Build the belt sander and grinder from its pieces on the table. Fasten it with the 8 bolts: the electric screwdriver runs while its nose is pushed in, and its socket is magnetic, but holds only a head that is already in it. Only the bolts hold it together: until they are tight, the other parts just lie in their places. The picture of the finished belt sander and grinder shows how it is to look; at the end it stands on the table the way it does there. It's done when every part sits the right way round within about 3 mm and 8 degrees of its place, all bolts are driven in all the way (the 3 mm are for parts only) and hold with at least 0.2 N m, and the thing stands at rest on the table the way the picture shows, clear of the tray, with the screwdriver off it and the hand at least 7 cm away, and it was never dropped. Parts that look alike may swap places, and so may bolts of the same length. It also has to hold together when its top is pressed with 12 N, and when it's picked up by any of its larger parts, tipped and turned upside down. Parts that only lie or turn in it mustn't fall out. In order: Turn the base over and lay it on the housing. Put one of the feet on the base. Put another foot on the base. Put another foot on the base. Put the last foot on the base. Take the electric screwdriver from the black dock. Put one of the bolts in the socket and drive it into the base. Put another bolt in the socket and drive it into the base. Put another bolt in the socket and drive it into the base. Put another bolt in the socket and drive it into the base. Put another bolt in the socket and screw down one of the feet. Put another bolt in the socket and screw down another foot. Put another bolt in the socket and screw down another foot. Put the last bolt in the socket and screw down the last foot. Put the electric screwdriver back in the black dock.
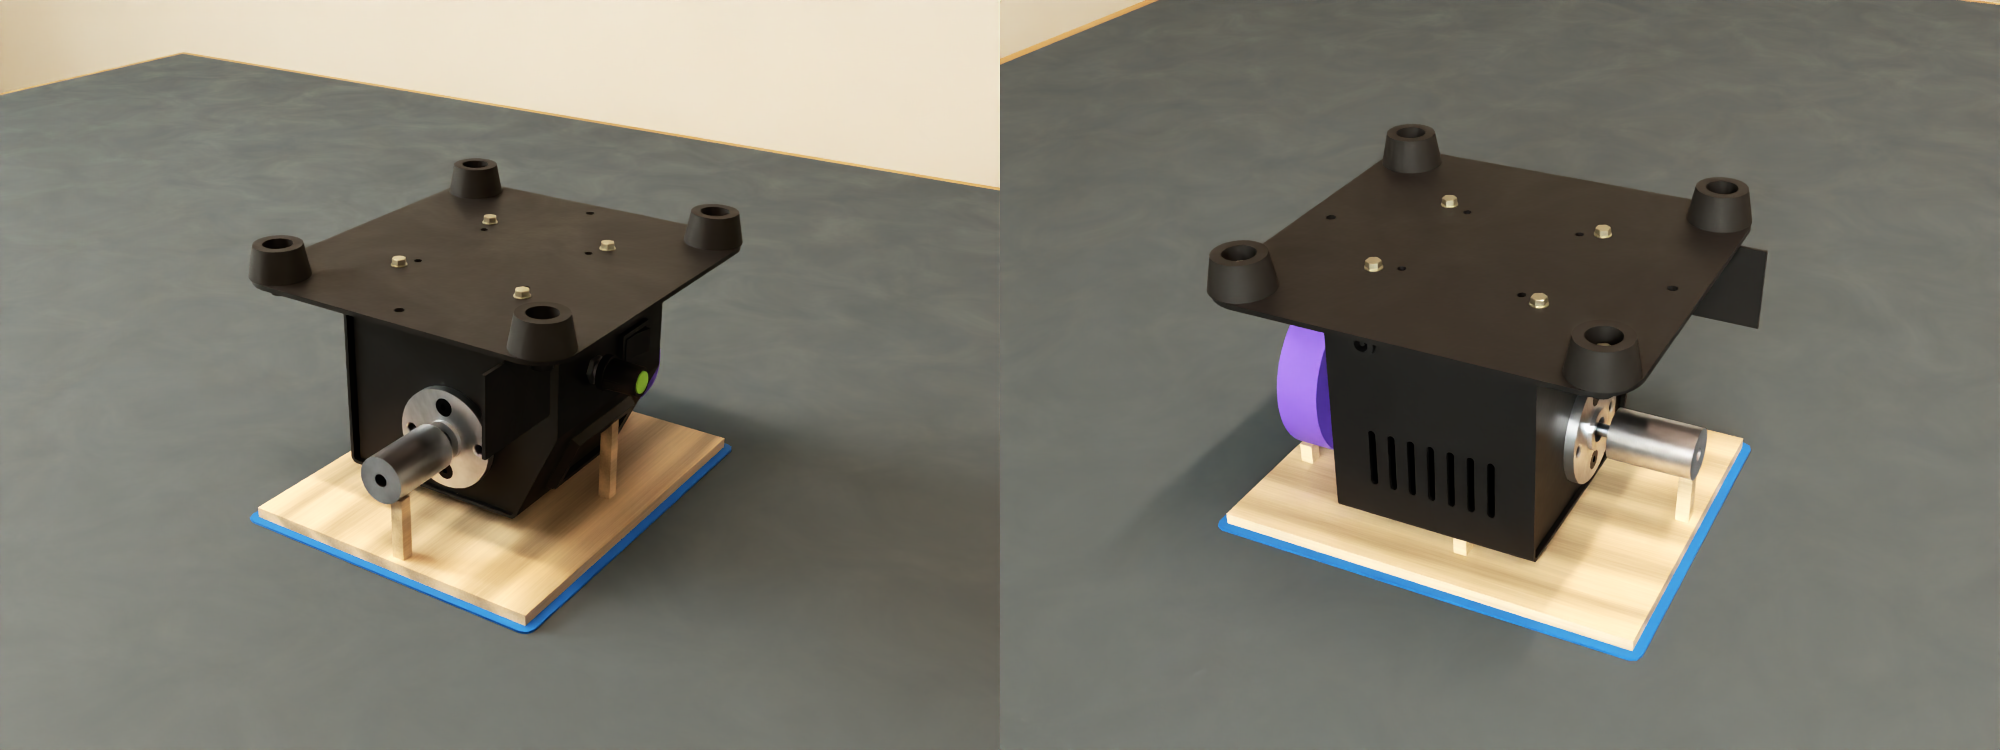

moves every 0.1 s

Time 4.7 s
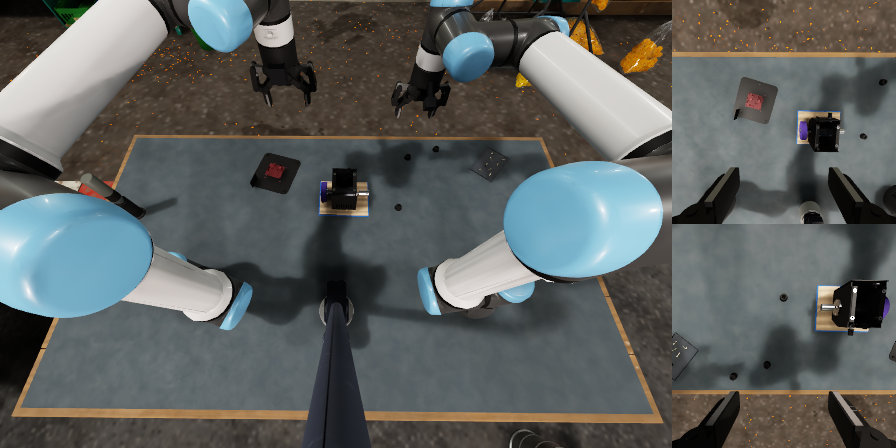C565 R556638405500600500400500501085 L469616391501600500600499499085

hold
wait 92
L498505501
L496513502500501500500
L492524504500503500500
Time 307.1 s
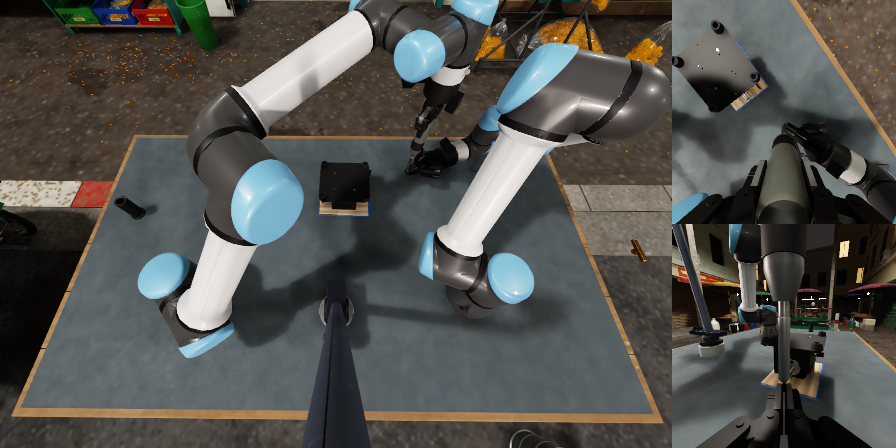C565 R562681389407509464464501593002 L560634388499600500561501579035

L501499499501545499500
L500498500500545499500
L500499500500547499500
L500499500500546499500
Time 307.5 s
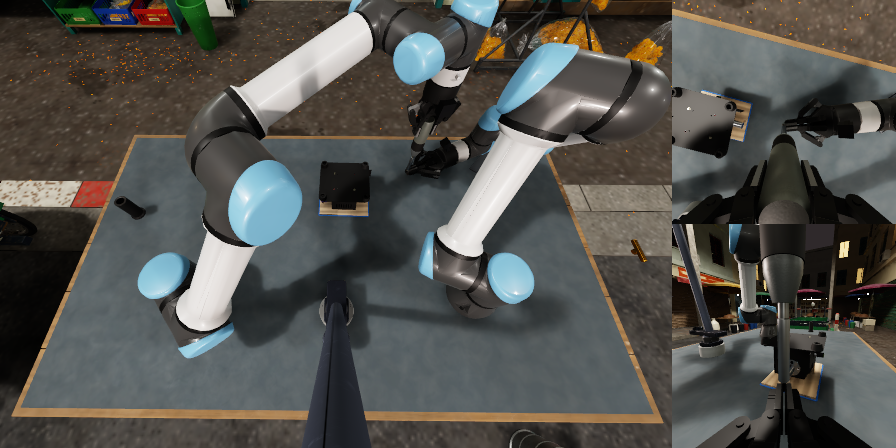C565 R562681389407508464464501593002 L560634388500600501597500523035

L500498500501546499500
L500499500501546499500
L500499500500546499500
L499499501500546499500
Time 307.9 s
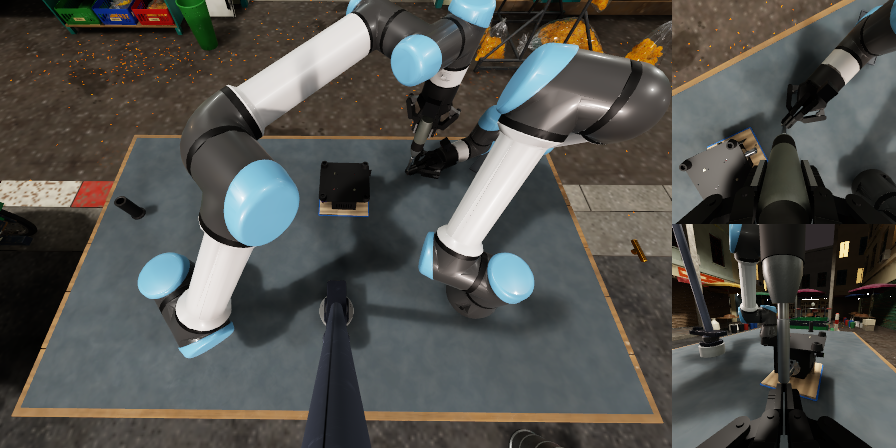C565 R562681389407508464464501593002 L559634388501600501585500447035

L499499501500546499500
L499499501500539499500
L500498501501521500500
hold
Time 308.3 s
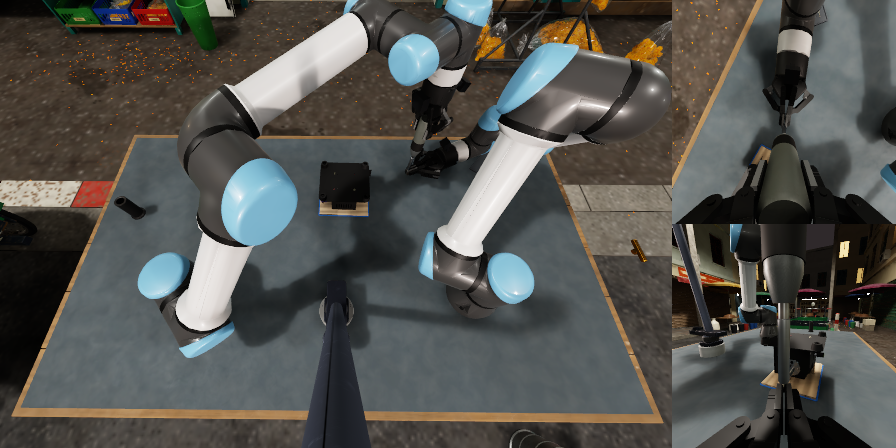C565 R562681389407509464463501593002 L559634388502600500548499412035

L500498501
L500498501500500499500
L500498501
hold
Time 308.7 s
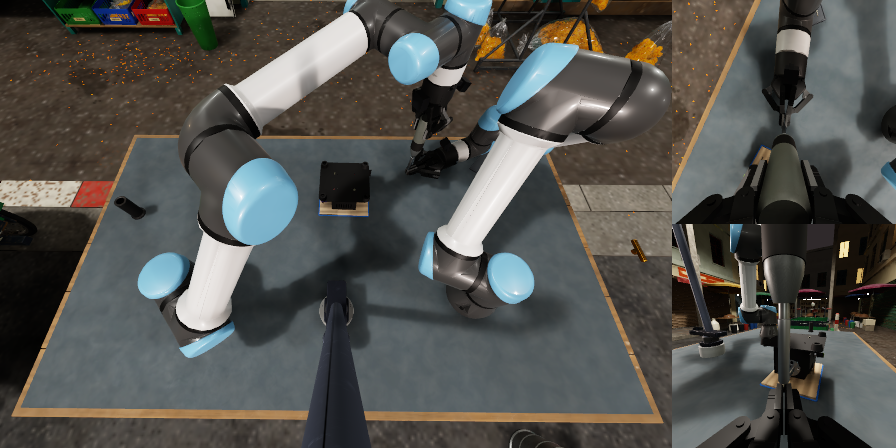C565 R562681389407508464464501593002 L559634388502600500546499411035

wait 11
R499501500500500500514
R499501500500500500503
R500500500
R506499502
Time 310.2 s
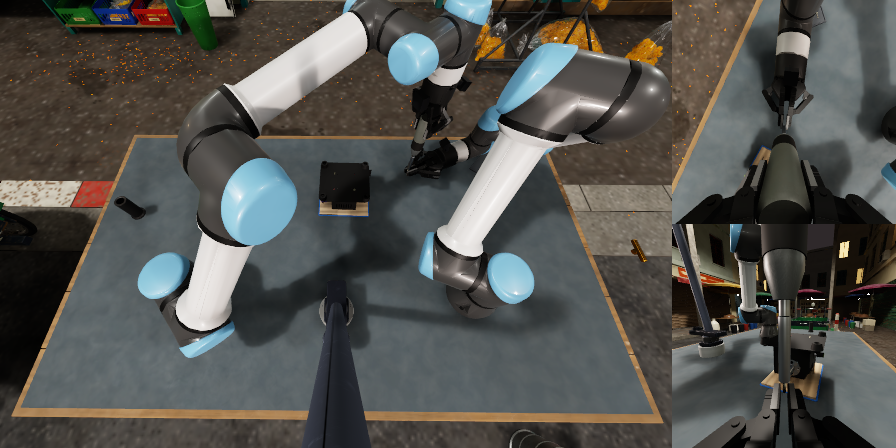C565 R562681389407508464463501593008 L559634388503600501546499411035

R514498505501500500500
R520499507505499500500 L497497500
R523500507511497500500 L493495499
R521502505515496500500 L487493499
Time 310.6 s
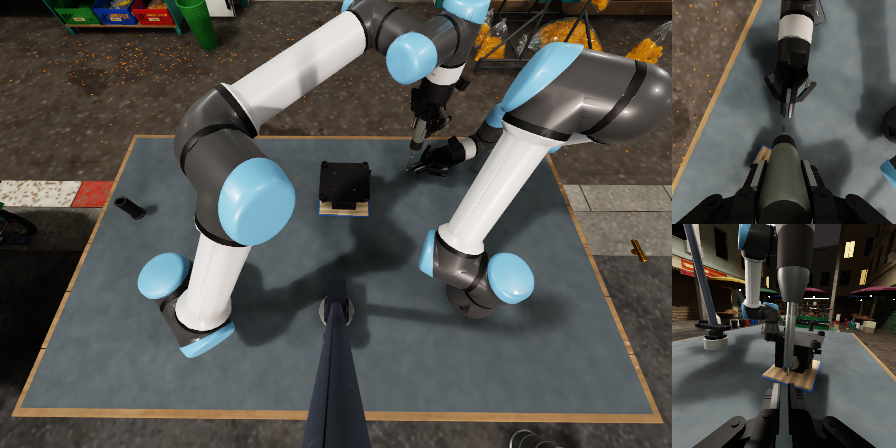C565 R570681391408511463462493592008 L558633388503600501546499411035

R516503503517496500500 L483494498
R513503502518496499500 L479494498
R513503502518496499500 L476495497
R513504502518496500500 L472494498
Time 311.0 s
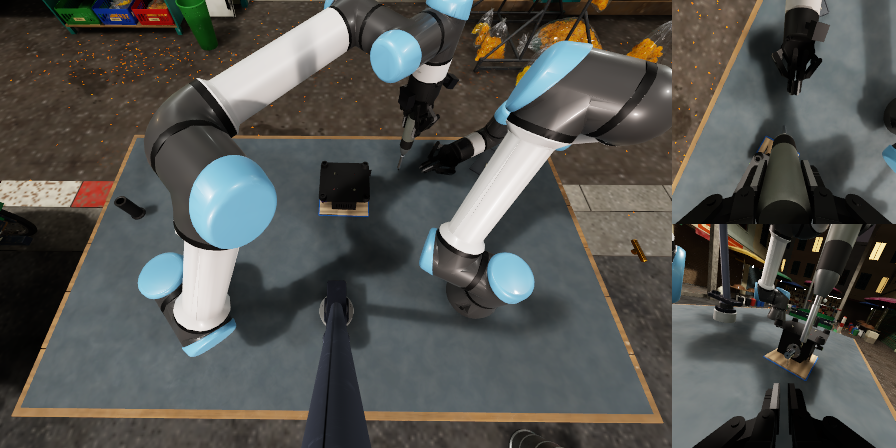C565 R576682393410522462457470585008 L549631387503600501546499411035

R512504501518495500500 L470494498
R511503502518495499500 L469493498
R512502503518495499500 L468492498
R512503502517494499500 L468492498500500501500
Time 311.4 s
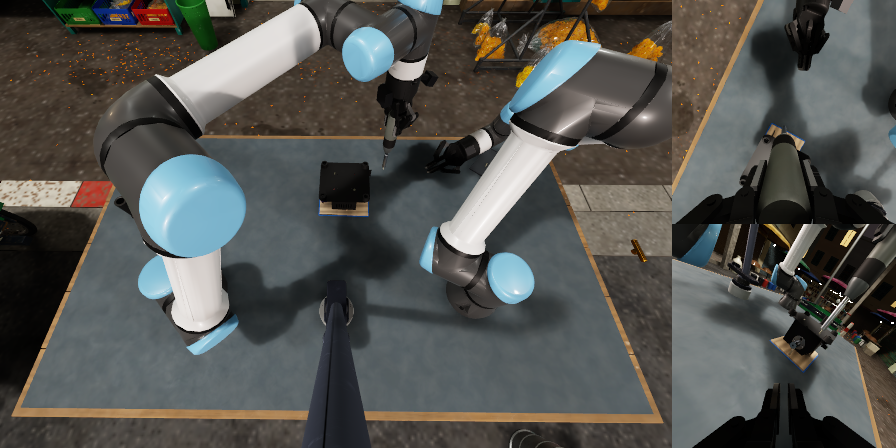C565 R582684393413532463451448570008 L535629386503600501546499411035

R512504502517494499500 L469493496
R512503502517493499500 L470494496
R512502501517493499500 L473496496
R512502501517493499500 L475498498
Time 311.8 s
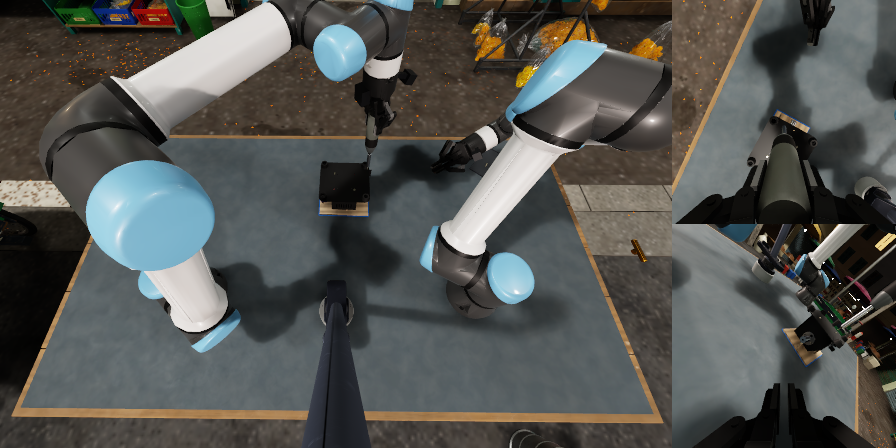C565 R587685394417542464445433550008 L523627385503600501546500411035

R512502501517492499500 L476500499
R512503501517492499500 L482502499
R513504501516491499500 L489505500
R513504502516491499500 L494507500
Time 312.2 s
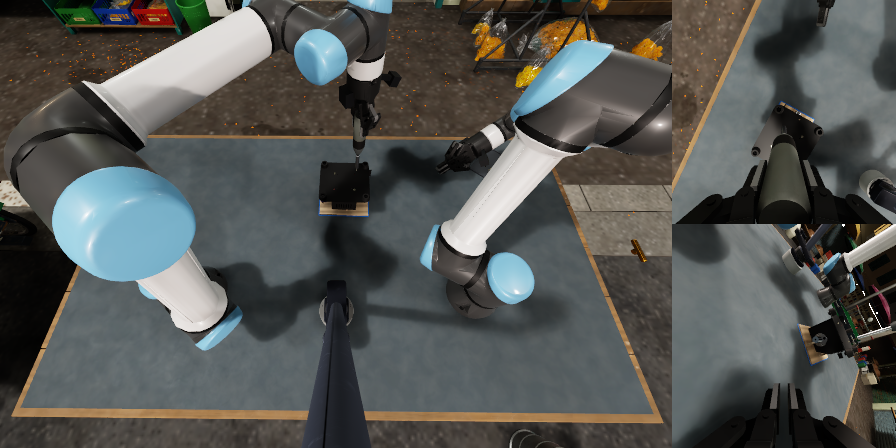C565 R592686394421550466440425528008 L515628384502600501546500411035

R513503502516491498500 L497506500
R513504501515490498500 L499505500
R513504502515490499500 L500506500
R513503502515489499500 L500504500
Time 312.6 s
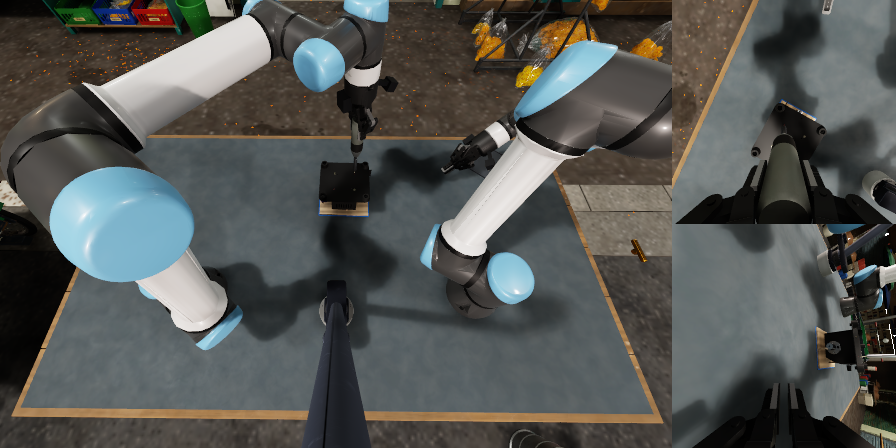C565 R597688395426559468437422501008 L514631385502600501546500411035

R512502502515489498500
R512502502515489498500
R512502501514489498500
R512502501514488498500 L500499500
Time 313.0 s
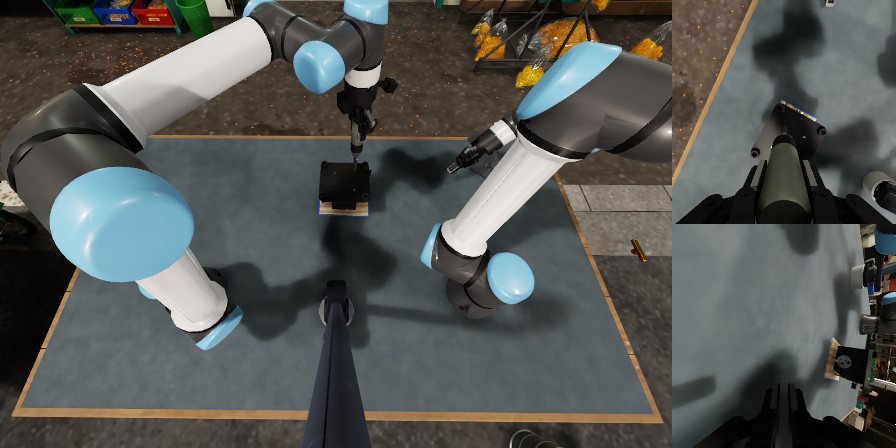C565 R604689396433569471438427470008 L514632385502600501546500411035

R513503502514488497500
R514503502513487497500
R513502501512487497500
R512502501513487498500
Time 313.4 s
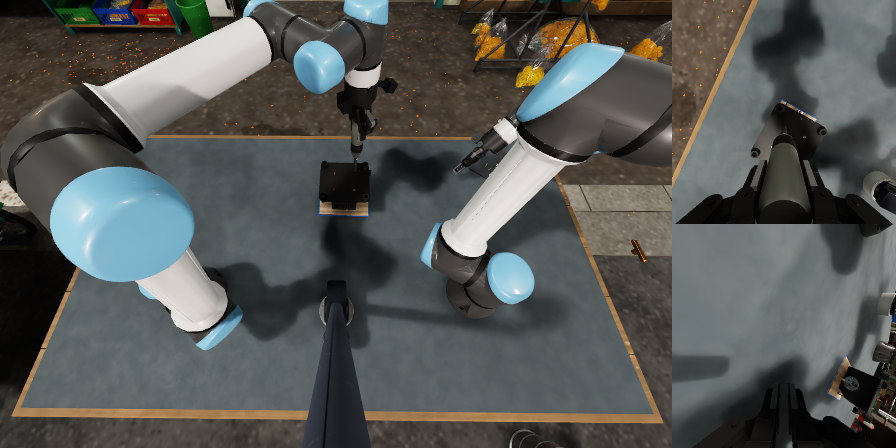C565 R609690397441576473444438445008 L514632385502600501546500411035

R512502501513487498500
R512503501512487497500
R513503502511486496500
R513503502511485497500
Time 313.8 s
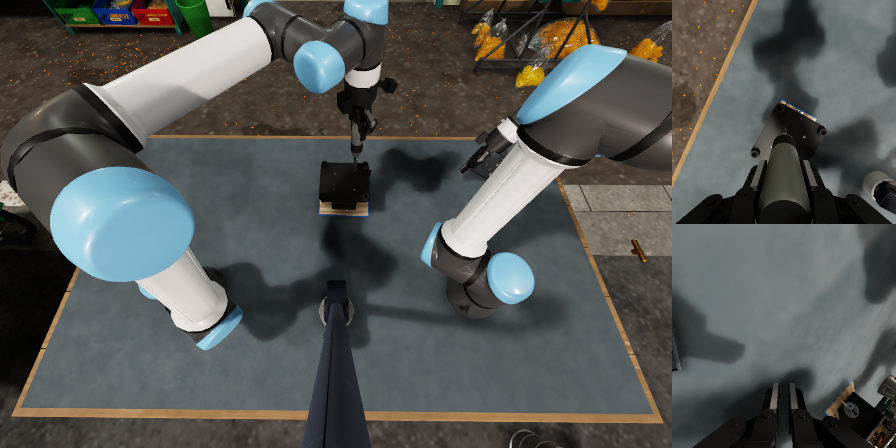C565 R615692397449583477456452425008 L514632385502600501546500411035

R513503503511485497500
R513503503511486496500
R513503503510486496500
R513503502510485496500
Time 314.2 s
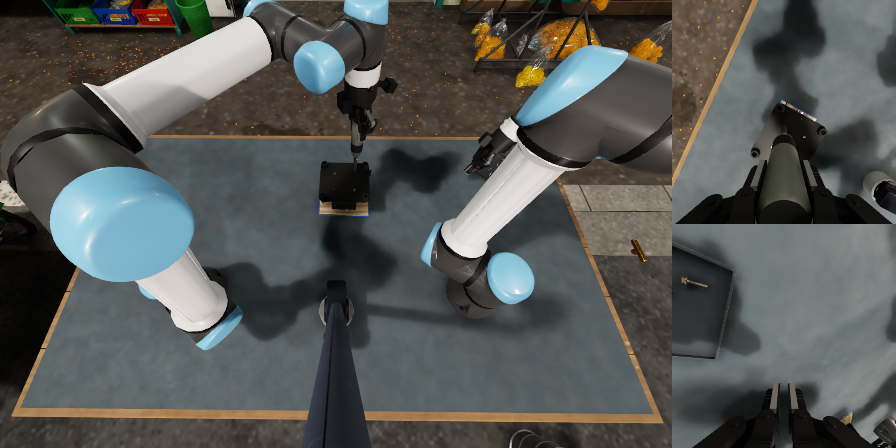C565 R621693399458588480473467410008 L514632385502600501546500411035

R513503502509484496500
R513503502509484496500
R513504501509485496500
R514503501508484496500
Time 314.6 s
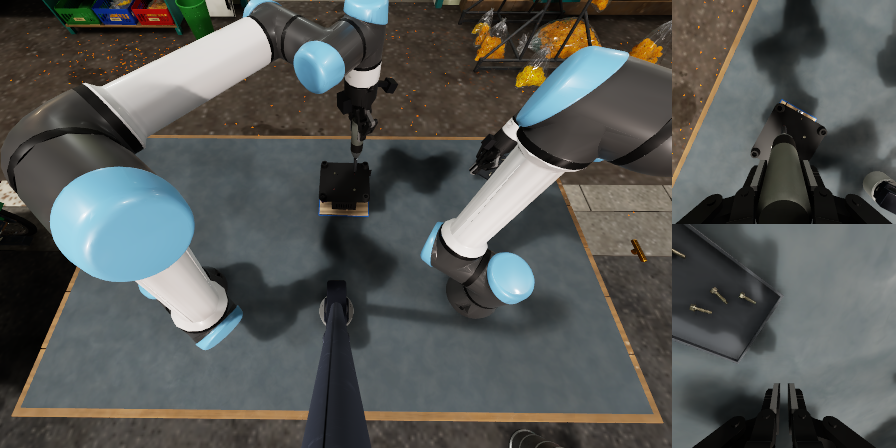C565 R626694399467593484494481402008 L514632385502600501546500411035

R514502501508484496500
R514502502508484495500
R513503502507484495500
R513503502506484495500
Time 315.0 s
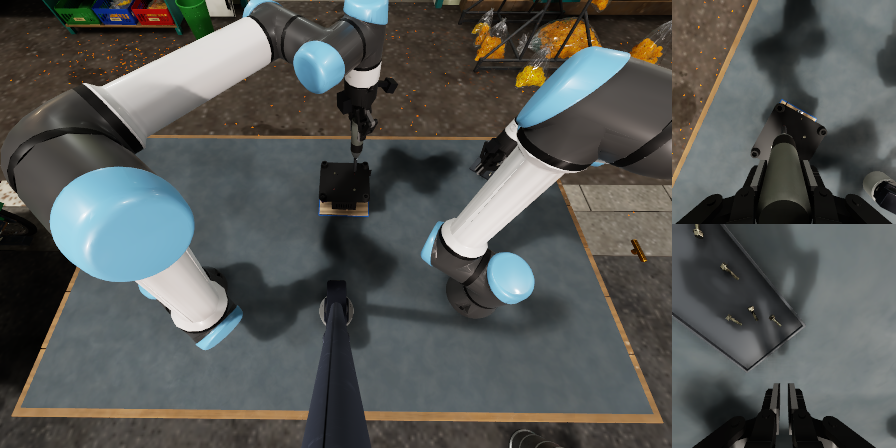C565 R632696400476596488517492402008 L514632385502600501546500411035

R514503502506483495500
R514503502506483495500
R513503502506484494500
R513503502505483494500
